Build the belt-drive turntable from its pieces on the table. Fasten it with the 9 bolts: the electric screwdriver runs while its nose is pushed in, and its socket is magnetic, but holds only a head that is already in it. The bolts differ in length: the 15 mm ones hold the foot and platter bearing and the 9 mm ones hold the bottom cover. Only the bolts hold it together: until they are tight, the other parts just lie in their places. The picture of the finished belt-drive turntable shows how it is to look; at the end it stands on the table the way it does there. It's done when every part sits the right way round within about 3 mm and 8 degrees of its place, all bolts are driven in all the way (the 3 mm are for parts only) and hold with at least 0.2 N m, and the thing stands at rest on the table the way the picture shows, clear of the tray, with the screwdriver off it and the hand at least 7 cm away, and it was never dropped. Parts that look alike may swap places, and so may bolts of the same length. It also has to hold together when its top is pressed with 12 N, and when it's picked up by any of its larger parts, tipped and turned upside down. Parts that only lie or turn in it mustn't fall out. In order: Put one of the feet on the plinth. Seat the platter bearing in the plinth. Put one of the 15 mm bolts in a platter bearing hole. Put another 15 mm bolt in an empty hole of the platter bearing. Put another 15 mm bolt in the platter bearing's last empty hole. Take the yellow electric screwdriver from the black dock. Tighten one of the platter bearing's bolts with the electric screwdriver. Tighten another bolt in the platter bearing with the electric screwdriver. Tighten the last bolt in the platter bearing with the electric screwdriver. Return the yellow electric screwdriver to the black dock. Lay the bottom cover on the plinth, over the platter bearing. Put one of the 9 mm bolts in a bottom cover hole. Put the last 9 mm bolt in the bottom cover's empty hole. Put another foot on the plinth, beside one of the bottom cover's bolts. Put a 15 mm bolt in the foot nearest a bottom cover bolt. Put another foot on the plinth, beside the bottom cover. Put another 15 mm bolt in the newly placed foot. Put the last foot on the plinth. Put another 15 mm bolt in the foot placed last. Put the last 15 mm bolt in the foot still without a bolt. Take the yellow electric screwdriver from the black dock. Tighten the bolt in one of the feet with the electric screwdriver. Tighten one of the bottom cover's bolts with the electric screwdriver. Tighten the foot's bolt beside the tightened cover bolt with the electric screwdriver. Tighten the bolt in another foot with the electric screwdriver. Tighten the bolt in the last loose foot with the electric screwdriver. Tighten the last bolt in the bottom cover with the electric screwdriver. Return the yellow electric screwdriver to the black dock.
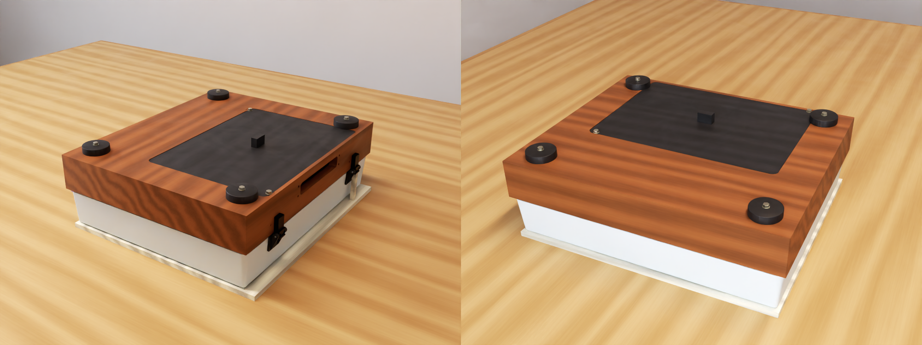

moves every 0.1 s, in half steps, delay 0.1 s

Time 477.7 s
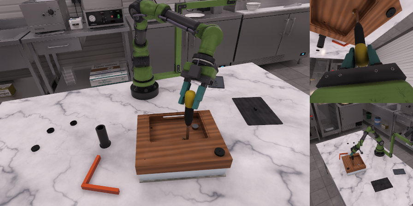C536 R522587365465582454581501441038e485527443

hold
R500510500
hold
hold
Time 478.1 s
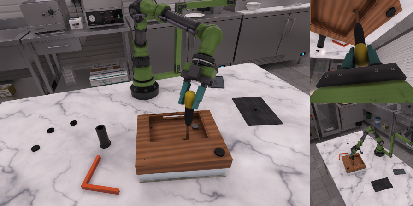C536 R522588365465582454581501441038e485527443

R498510499
hold
hold
hold
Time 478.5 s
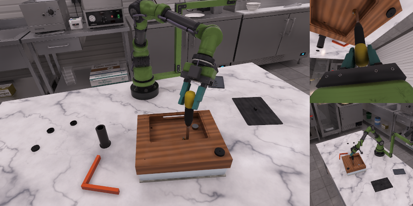C536 R521588364466582454581501441038e485527443

hold
hold
R500510500
hold
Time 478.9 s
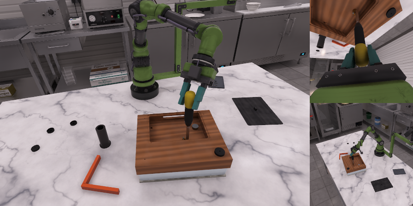C536 R521588364466582454581501441038e485527443

hold
hold
hold
hold
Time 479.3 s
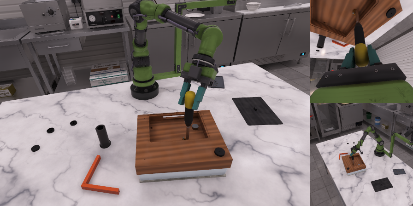C536 R522588365465582454581501441038e485527443

hold
hold
hold
hold
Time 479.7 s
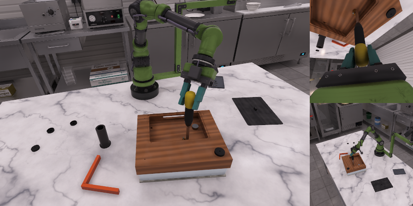C536 R522588364466582454581501441038e485527443

hold
hold
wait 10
R500502500
R500496500
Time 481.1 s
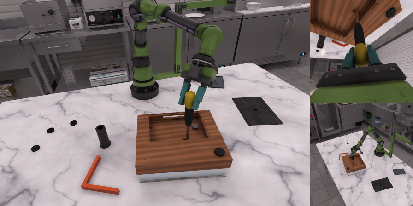C536 R522588364466582453581500441038e485527443

R500492500
R499490502
hold
hold
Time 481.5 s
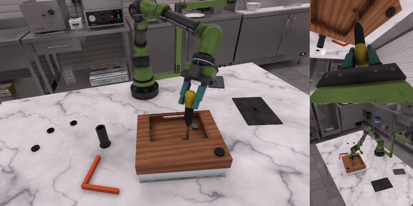C536 R521587364466582454581500441038e485527443

R500498500
hold
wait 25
R500494500
R498482499
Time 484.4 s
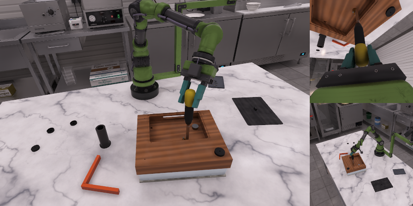C536 R521586365466582454581500441038e485527443

R494474501
R488474506
R484480508
R487490508
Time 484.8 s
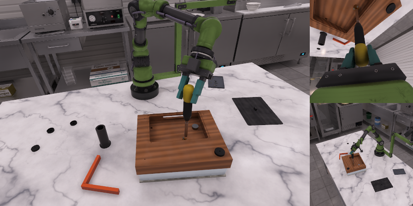C536 R520582365465582454581501441038e484526445

R492498504
hold
hold
hold
hold
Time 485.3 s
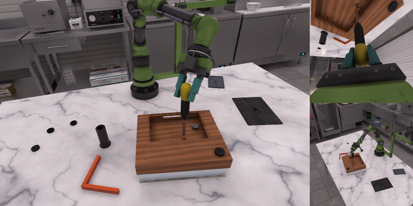C536 R518581366465582454581500441038e483525447

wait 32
R499500502
R500502503
R502504501
R502508501
R499510502
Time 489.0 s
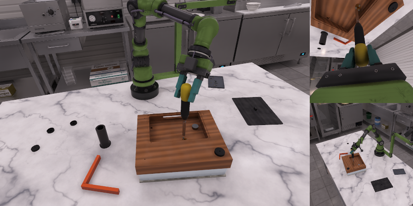C536 R518582366465582454581500441038e483524447

R499510502
R500508500
R500506500
R500504500
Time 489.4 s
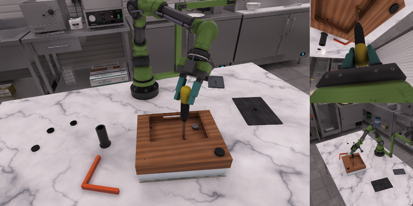C536 R518584366465582454580500441038e483525446

R500502500
R500502500
R500502500
R500502503
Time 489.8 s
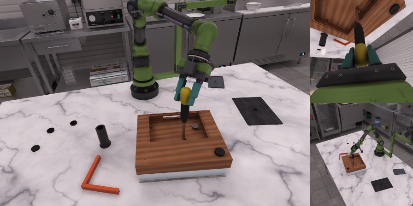C536 R518585366465582454581500441038e483525446

R500502503
hold
R500502500
hold
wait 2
